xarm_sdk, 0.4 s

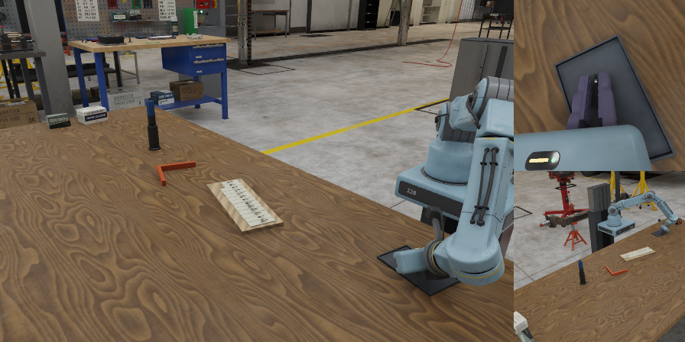R 534 159 17, -33 -74 -59, -91 42 0, 10. Base. Camera 1273 510 551, -58 -71 -40, -77 63 0
arm.set_servo_cartesian([534.3, 158.6, 16.8, -179.8, -54.0, -114.7])
arm.set_gripper_position(120)
base.move(0.0, 0.0, 0.0)

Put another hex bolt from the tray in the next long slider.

arm.set_servo_cartesian([534.3, 158.6, 15.8, -179.9, -54.0, -114.7])
arm.set_gripper_position(42)
base.move(0.0, -0.1, 0.0)
